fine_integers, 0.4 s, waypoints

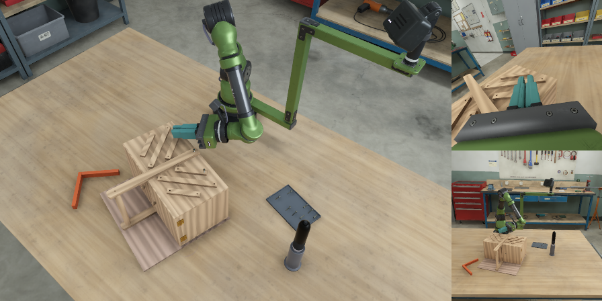R 327 38 965, 49 -85 -18, -87 -50 0, 6. Camera 813 622 1745, -50 -41 -76, -63 77 0
32698,3808,96495,17458,-10138,14557,602

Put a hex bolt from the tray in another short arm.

32729,3769,96246,17462,-10133,14552,2
